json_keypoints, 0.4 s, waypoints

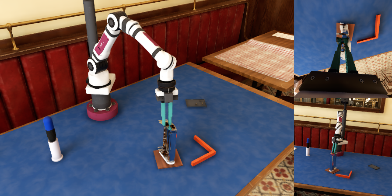R 357 -319 193, 5 -20 -98, 97 24 0, 13. Camera 354 -1134 804, -8 85 -52, 100 9 0
{"arm": {"points": [351.4, -295.3, 310.4, 340.8, -322.7, 192.9, 372.7, -314.8, 192.7]}}

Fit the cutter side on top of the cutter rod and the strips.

{"arm": {"points": [350.7, -293.4, 308.9, 346.5, -319.6, 191.5, 366.0, -314.7, 191.4]}}
